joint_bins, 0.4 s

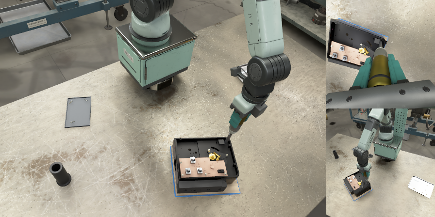R joints -16 35 -19 105 19 44 -14, 472 -8 220, -1 3 -100, 0 100 3, 34. Camera 662 -489 829, -46 40 -80, 57 82 8

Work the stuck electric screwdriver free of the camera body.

127 128 127 128 127 127 129 64
